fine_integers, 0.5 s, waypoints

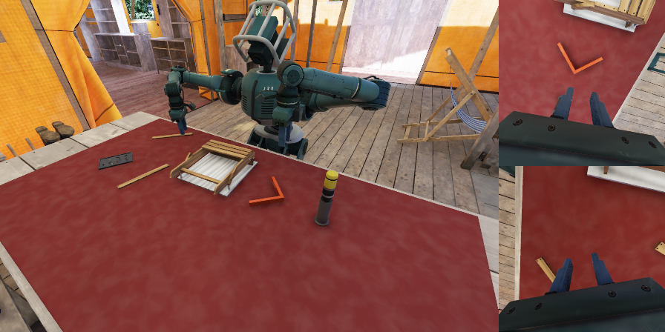R 328 -317 97, -7 0 -100, 86 51 -6, 36. L 397 288 243, 0 -1 -100, -99 -10 0, 32. Base. Camera 996 572 598, -67 -48 -57, -57 82 -2
32802,-31726,9736,-15236,-26776,485,3593,39712,28841,24275,23272,-21016,49,3193,0,0,0

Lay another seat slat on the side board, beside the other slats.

30809,-49495,5700,-11992,-28974,33,3593,39700,28842,24271,23275,-21018,31,3193,0,-23,-2
